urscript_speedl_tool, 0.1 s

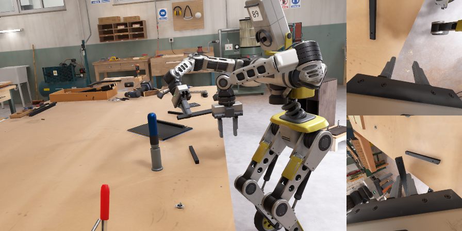R 37 346 1292, 29 71 -64, -29 70 65, 14. L 185 399 1147, 1 100 0, 99 -1 10, 45. Base. Camera 521, -2 26 97, 100 8 0

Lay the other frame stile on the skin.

speedl(in_tool([0.000, 0.019, -0.014, 0.00, 0.00, 0.00]), a=5) # right
rq_move(255) # right
speedl(in_tool([0.015, -0.015, 0.002, 0.00, 0.00, 0.03]), a=5) # left
rq_move(150) # left
set_base([0.000, 0.000, -0.01])
